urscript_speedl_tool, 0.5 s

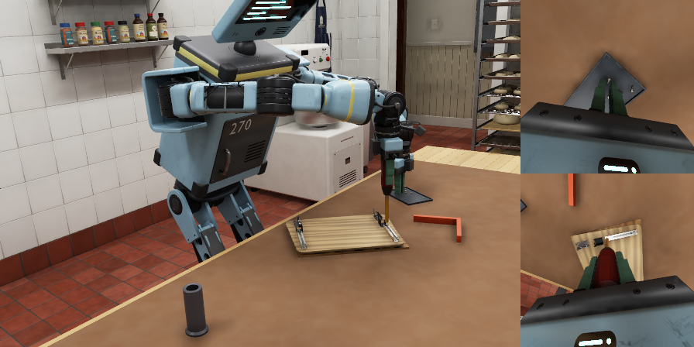R 327 425 1304, 1 100 1, 5 1 -100, 30. L 450 575 1627, 0 100 0, 68 0 73, 8. Base. Camera 1352, -2 29 96, 100 6 0

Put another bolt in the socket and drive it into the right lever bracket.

speedl(in_tool([0.000, 0.000, 0.024, 0.00, 0.00, 0.00]), a=5) # right
rq_move(254) # right
speedl(in_tool([0.000, 0.000, 0.004, 0.00, 0.00, 0.00]), a=5) # left
rq_move(234) # left
set_base([0.000, 0.000, 0.000])
